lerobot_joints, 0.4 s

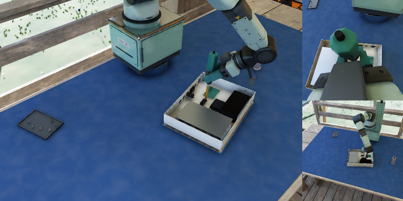R joints 12 62 36 95 -37 87 -167, 357 -6 143, -65 -37 -66, -50 87 0, 38. Camera 876 -760 830, -55 49 -68, 67 74 0
{"j1.pos": 12.3, "j2.pos": 62.4, "j3.pos": 35.6, "j4.pos": 95.3, "j5.pos": -37.0, "j6.pos": 87.0, "j7.pos": -166.6, "grip.pos": 41}

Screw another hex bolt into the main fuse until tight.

{"j1.pos": 12.3, "j2.pos": 62.7, "j3.pos": 35.5, "j4.pos": 95.1, "j5.pos": -37.1, "j6.pos": 87.0, "j7.pos": -166.6, "grip.pos": 30}
